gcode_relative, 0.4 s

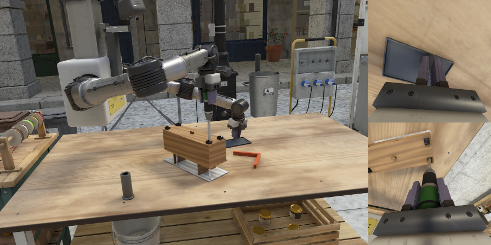R 509 -149 344, 0 0 -100, 74 -67 0, 33. L 633 289 31, -13 17 -98, 81 59 0, 9. Base. Camera 564 -1317 629, -13 94 -30, 99 11 -6

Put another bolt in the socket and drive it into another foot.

T1 G91 G1 X-0.2 Y0.1 Z-3.7 A0.0 B0.0 C0.0 S0.5
T2 G91 G1 X-1.0 Y-1.3 Z-10.7 A0.1 B0.0 C5.9 S9.6
